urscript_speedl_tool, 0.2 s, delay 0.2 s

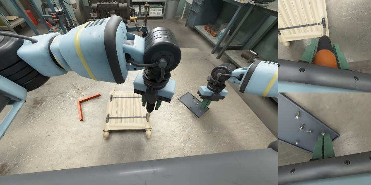R 363 486 283, -1 97 -26, 100 0 -5, 2. L 43 316 192, 0 100 0, 94 0 -33, 37. Base. Head -5 52. Camera 1264, 0 79 62, 100 0 0

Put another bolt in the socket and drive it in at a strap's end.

speedl(in_tool([-0.011, -0.010, -0.049, 0.02, 0.00, -0.06]), a=5) # right
rq_move(254) # right
speedl(in_tool([0.001, 0.000, 0.012, 0.00, 0.00, 0.00]), a=5) # left
rq_move(255) # left
set_base([0.000, 0.000, 0.00])
set_head([0.00, 0.00])
